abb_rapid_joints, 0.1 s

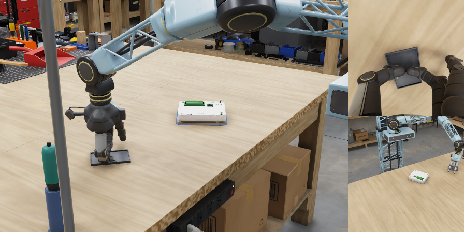R joints -66 76 -56 77 60 58 57, 724 441 12, 6 -10 -99, 57 -81 12, 1, tips 0 -14 159, 30 105 171, 0 11 160, -30 106 171. Torso joints 508. Camera -187 1253 602, 59 -72 -36, -78 -63 -1
MoveAbsJ [-66.1,75.6,-56.1,77.5,59.8,58.3,57.3], vmax, fine, tool0;
g_MoveTo 1.4;
Set_thumb [0.0,-13.7,158.5];
Set_index [30.3,105.0,170.8];
Set_middle [0.0,10.9,160.3];
Set_ring [-30.3,105.6,170.9];
Set_torso [508.4];

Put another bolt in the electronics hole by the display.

MoveAbsJ [-66.1,73.8,-55.8,79.7,59.5,57.3,53.8], vmax, fine, tool0;
g_MoveTo 0.0;
Set_thumb [0.0,-11.3,156.5];
Set_index [30.3,105.1,170.7];
Set_middle [0.0,6.2,157.8];
Set_ring [-30.3,106.0,170.3];
